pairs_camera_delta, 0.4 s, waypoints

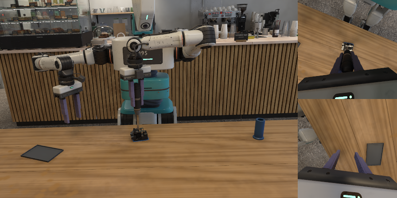R -359 88 1147, 4 94 33, -52 30 -80, 60. L -53 18 1100, 3 94 33, 88 -19 44, 31. Base. Camera 552, -4 -94 -33

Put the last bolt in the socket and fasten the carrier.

R: rotation rx=-0.3 ry=+0.0 rz=-0.5 | L: position x=+2 y=+0 z=+0 rotation rx=-0.1 ry=-0.1 rz=+0.1 grip=-10 | base forward=+0 left=+0 turn_left=+0.0
